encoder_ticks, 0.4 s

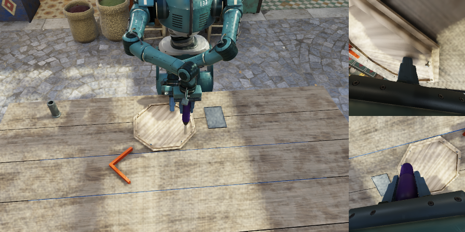R joints 89 12 -87 59 -92 92 48, 575 -68 218, 0 0 -100, -1 -100 0, 34. L joints 79 -14 -127 94 -146 76 -28, 384 -113 27, 65 -9 -76, -23 92 -31, 0. Torso joints 403. Base. Camera 1358 -194 1064, -66 6 -75, 9 100 0
3065,2187,1057,2724,1005,3097,2591,34,2949,1893,603,3120,392,2910,1731,0,403,0,0,2048

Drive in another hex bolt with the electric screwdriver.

3072,2174,1057,2634,1005,3102,2514,0,2941,1895,598,3109,392,2897,1729,0,402,0,0,2048
